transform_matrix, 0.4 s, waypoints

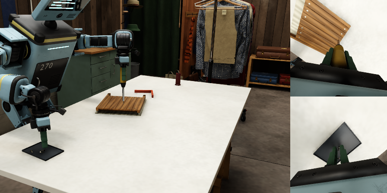R 517 -490 793, 9 -7 -99, 80 -58 11, 11. L 569 59 976, 0 0 -100, 64 -77 0, 34. Base. Camera 1361 -1259 1328, -43 86 -29, 89 45 2
right matrix: 0.588 0.804 0.092 0.517 0.809 -0.584 -0.066 -0.490 0.001 0.114 -0.994 0.793; gripper: 0.011
left matrix: 0.766 0.642 -0.004 0.569 0.642 -0.766 -0.005 0.059 -0.006 0.001 -1.000 0.976; gripper: 0.034
base: 0.000 0.000 0.000

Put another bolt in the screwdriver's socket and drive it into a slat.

right matrix: 0.530 0.840 0.117 0.518 0.848 -0.524 -0.074 -0.489 -0.001 0.138 -0.990 0.778
left matrix: 0.766 0.642 -0.003 0.569 0.642 -0.766 -0.005 0.059 -0.006 0.002 -1.000 0.977; gripper: 0.025
